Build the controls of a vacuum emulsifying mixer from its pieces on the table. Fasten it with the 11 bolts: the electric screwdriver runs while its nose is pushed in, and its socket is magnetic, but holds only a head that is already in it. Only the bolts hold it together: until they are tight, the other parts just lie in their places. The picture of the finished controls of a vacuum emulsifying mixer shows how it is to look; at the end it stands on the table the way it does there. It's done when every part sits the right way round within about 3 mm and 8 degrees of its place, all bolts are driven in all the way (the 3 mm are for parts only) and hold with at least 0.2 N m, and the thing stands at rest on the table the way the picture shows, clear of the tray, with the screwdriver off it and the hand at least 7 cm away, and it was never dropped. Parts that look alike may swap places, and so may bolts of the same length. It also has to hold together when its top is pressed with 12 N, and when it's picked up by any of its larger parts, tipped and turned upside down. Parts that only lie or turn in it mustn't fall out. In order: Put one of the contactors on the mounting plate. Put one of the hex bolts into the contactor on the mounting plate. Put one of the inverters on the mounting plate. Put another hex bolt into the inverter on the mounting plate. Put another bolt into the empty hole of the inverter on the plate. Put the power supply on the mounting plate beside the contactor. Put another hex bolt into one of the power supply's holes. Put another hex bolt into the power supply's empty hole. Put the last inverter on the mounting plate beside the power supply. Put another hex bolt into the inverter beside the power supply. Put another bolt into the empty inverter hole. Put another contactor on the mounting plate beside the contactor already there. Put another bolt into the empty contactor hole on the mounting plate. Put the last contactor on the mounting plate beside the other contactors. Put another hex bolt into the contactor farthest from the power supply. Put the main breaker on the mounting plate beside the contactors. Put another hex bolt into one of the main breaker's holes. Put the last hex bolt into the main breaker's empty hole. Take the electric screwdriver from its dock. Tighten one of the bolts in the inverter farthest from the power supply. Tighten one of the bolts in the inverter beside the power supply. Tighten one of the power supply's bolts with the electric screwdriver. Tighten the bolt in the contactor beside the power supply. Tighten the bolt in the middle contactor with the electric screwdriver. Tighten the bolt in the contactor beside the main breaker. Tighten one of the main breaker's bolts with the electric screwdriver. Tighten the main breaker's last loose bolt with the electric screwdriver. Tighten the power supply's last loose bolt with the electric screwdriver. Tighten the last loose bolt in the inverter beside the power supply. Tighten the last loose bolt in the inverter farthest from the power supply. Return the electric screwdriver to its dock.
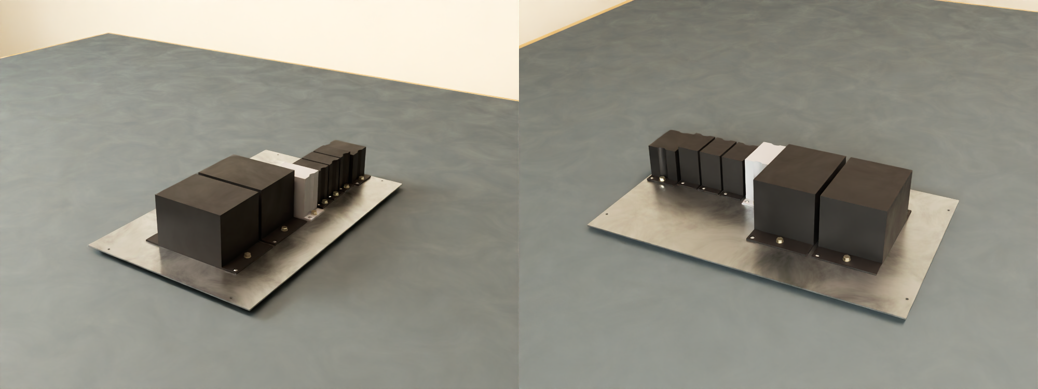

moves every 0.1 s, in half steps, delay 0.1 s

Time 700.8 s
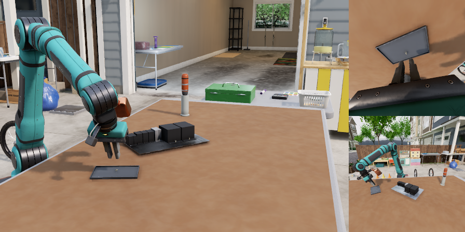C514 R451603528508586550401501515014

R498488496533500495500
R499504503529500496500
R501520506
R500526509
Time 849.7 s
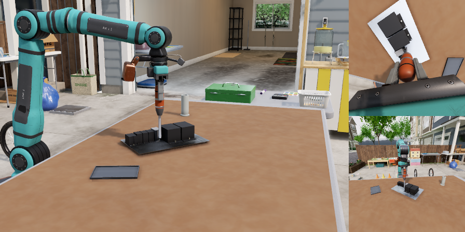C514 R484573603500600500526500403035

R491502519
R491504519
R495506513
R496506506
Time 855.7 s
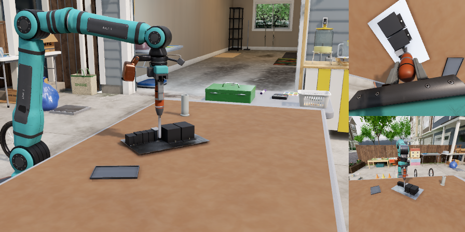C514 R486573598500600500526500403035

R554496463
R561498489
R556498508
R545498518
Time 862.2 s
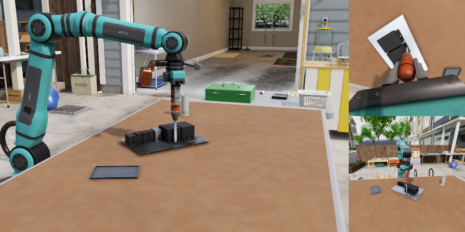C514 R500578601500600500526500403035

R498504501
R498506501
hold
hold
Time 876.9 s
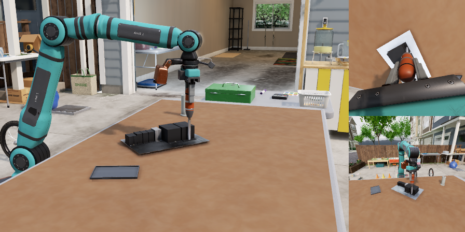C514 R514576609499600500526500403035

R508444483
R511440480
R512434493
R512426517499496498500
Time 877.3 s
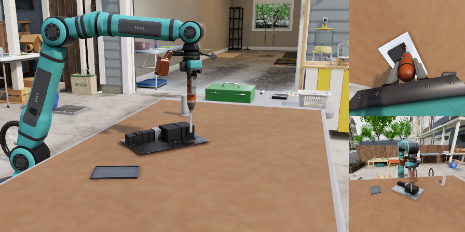C514 R516566606500600500526500403035

R507430551499492498500
R501444587500490500500
R496462611500488500500
R495472624502486499500
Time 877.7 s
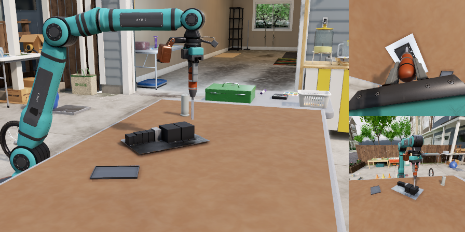C514 R517556619500600499531500405035

R492474628502486499500
R490474627502486499500
R490476627500486500500
R490480627502486499500
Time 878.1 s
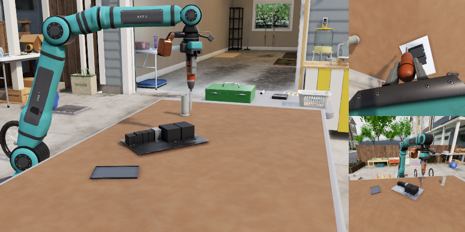C514 R515552645500600499540499408035

R492482626502486499500
R493480623502486499500
R493478623500486500500
R492478626500486500500
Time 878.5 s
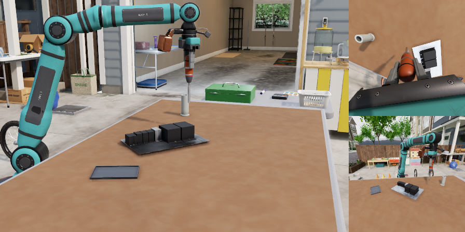C514 R514549665500600500547499412035

R492480626502486499500
R493482623502486499500
R494482621503486501500
R495484622501486502500
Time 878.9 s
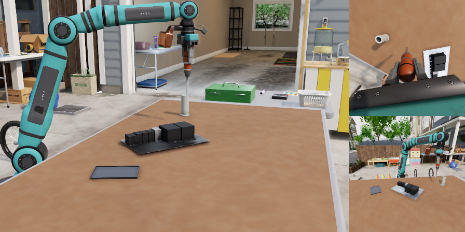C514 R513547688500600500554500416035

R495484622502488499500
R492486617502488499500
R491490604502490499500
R491498589
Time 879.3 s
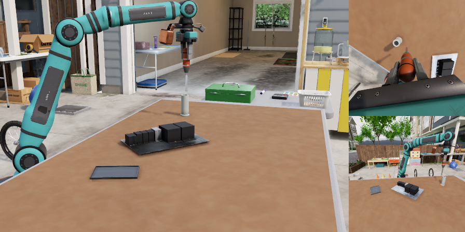C514 R512545709500600500561500420035

R493506569
R494516546
R496516526
hold
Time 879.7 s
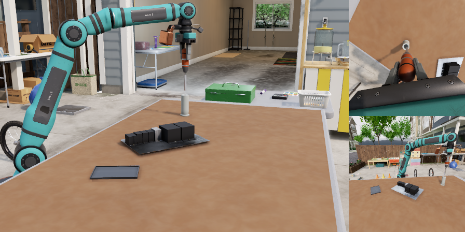C514 R512548719500600500561500421035

hold
hold
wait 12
R497502499
R497514497
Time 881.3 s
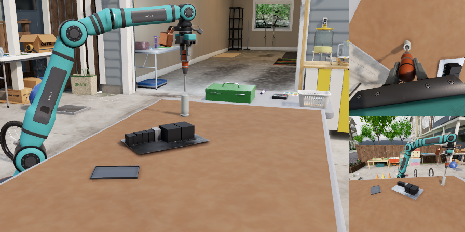C514 R512548720500600500561500421035

R498530496
R498542496
R498554496
R497560497
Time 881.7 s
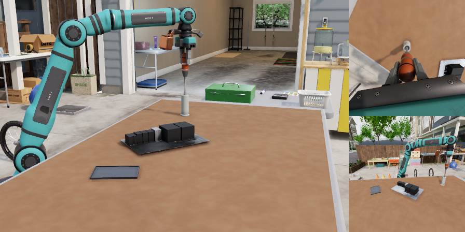C514 R512555720500600501561500421035

R497564497
R497564499
R497558499
R497552497
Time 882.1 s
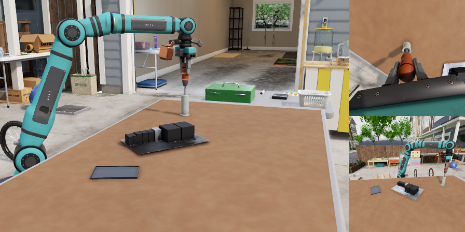C514 R512567720500600501561500421035

R497542497
R497534497
R497524499
R496518500
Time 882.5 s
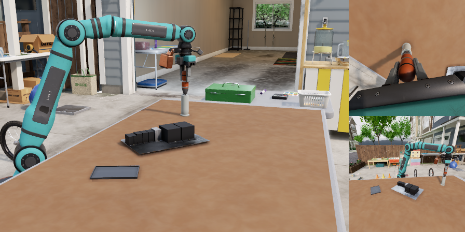C514 R512576719500600500561500421035

R496510500
R497506499
R499504498
hold
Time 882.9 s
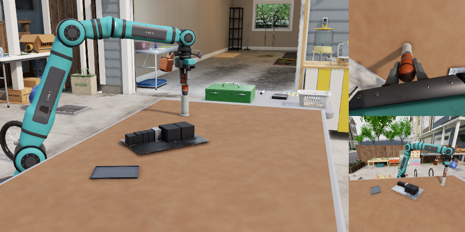C514 R511578720500600501561501421035

hold
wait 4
R499500498499500498521
R499502498
hold
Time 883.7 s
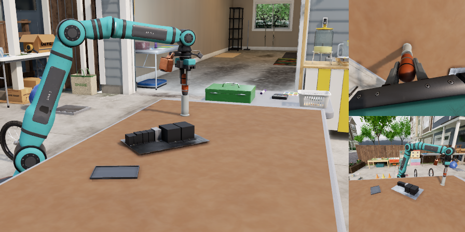C514 R512579719500600501561500421056

hold
hold
hold
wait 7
R497490499
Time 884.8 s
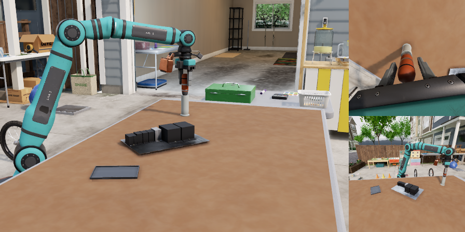C514 R512579719501600500561500421056

R497474499
R497454499
R497434499
R497424499
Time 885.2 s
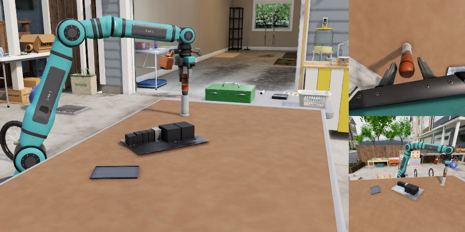C514 R511573719501600500561500421056

R497418497
R497426497
R497440497
R497460499
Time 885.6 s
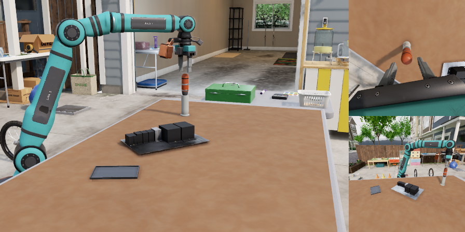C514 R511560719501600500561500421056

hold
hold
hold
hold
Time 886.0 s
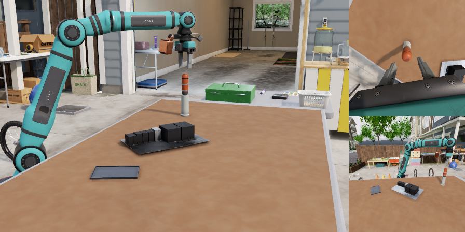C514 R511557719501600500561500421056

hold
hold
hold
hold
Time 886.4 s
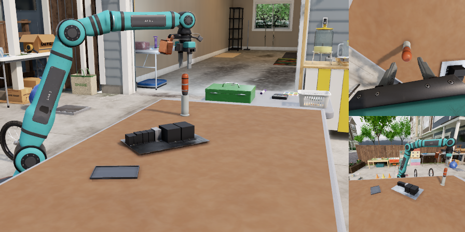C514 R511557719501600500561500421056

hold
hold
hold
hold
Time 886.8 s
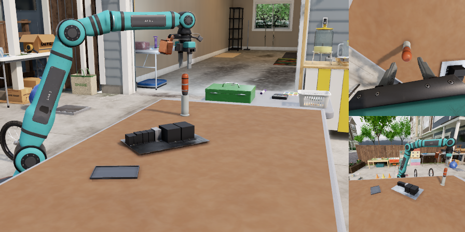C514 R511557719501600500561500421056

done
